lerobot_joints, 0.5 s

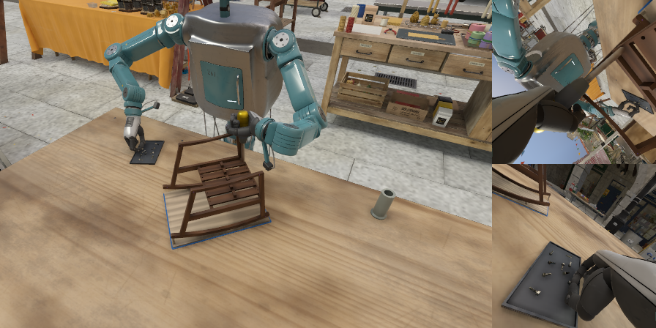R joints 61 58 -77 118 31 -49 63, 494 -184 -2, 1 18 -98, 97 23 5, 0, tips 18 41 105, 19 54 107, 7 45 63. L joints 55 38 -14 76 132 -109 -157, 500 217 246, 29 -95 -10, 96 29 5, 0, tips 36 -63 103, 20 -35 71, 6 -35 69. Torso joints 218. Base. Camera 1086 590 678, -68 -34 -65, -46 89 1
{"right_j1.pos": 60.9, "right_j2.pos": 58.0, "right_j3.pos": -76.8, "right_j4.pos": 118.2, "right_j5.pos": 31.1, "right_j6.pos": -49.0, "right_j7.pos": 63.4, "right_grip.pos": 0, "right_thumb_x.pos": 18.0, "right_thumb_y.pos": 40.6, "right_thumb_z.pos": 104.9, "right_index_x.pos": 19.4, "right_index_y.pos": 53.6, "right_index_z.pos": 106.8, "right_middle_x.pos": 6.6, "right_middle_y.pos": 44.8, "right_middle_z.pos": 62.9, "left_j1.pos": 54.9, "left_j2.pos": 38.4, "left_j3.pos": -14.3, "left_j4.pos": 76.0, "left_j5.pos": 132.3, "left_j6.pos": -109.0, "left_j7.pos": -156.6, "left_grip.pos": 0, "left_thumb_x.pos": 35.6, "left_thumb_y.pos": -62.6, "left_thumb_z.pos": 103.1, "left_index_x.pos": 19.6, "left_index_y.pos": -35.4, "left_index_z.pos": 70.5, "left_middle_x.pos": 5.5, "left_middle_y.pos": -34.5, "left_middle_z.pos": 69.5, "t1.pos": 218.1, "forward.pos": 0.0, "left.pos": 0.0, "turn_left.pos": 0.0}

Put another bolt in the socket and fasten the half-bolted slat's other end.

{"right_j1.pos": 61.7, "right_j2.pos": 58.3, "right_j3.pos": -76.4, "right_j4.pos": 119.1, "right_j5.pos": 32.2, "right_j6.pos": -49.9, "right_j7.pos": 63.1, "right_grip.pos": 0, "right_thumb_x.pos": 18.0, "right_thumb_y.pos": 41.5, "right_thumb_z.pos": 105.0, "right_index_x.pos": 19.4, "right_index_y.pos": 51.6, "right_index_z.pos": 105.8, "right_middle_x.pos": 6.6, "right_middle_y.pos": 45.2, "right_middle_z.pos": 63.6, "left_j1.pos": 55.1, "left_j2.pos": 38.3, "left_j3.pos": -14.1, "left_j4.pos": 75.8, "left_j5.pos": 132.5, "left_j6.pos": -109.1, "left_j7.pos": -156.4, "left_grip.pos": 0, "left_thumb_x.pos": 34.4, "left_thumb_y.pos": -64.5, "left_thumb_z.pos": 102.5, "left_index_x.pos": 21.7, "left_index_y.pos": -46.4, "left_index_z.pos": 55.6, "left_middle_x.pos": 5.9, "left_middle_y.pos": -46.6, "left_middle_z.pos": 57.1, "t1.pos": 217.9, "forward.pos": 0.0, "left.pos": 0.0, "turn_left.pos": 0.0}
